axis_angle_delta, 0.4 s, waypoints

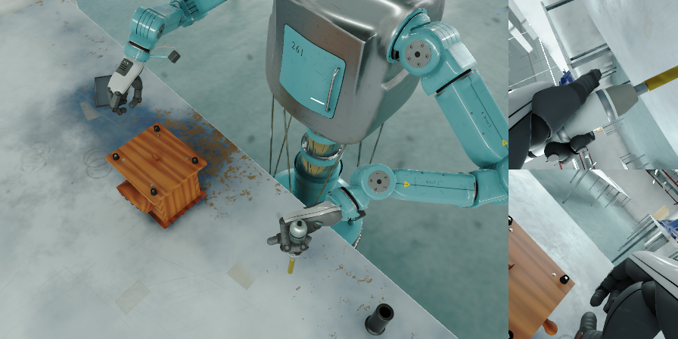R 516 -269 238, 16 3 -99, 97 18 17, 3, tips 18 34 107, 18 60 108, 6 43 74. L 539 334 305, 81 45 -37, -50 86 -4, 0, tips 66 -95 79, 21 -30 74, 5 -29 60. Base. Camera 807 524 1042, -41 -43 -80, -74 68 1

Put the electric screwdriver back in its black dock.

right position: 0.0 0.0 0.0; rotation: -0.86 -0.21 -0.47 0.1; gripper: 0.4; thumb: 0.0 0.0 0.0; index: 0.0 0.0 0.0; middle: 0.0 0.0 0.0
left position: -8.2 13.3 -2.8; rotation: -0.04 0.86 0.51 0.3; thumb: -0.2 -0.1 0.0; index: 0.0 0.0 -0.7; middle: 0.1 -0.5 -0.4
base: 0.0 0.0 0.0
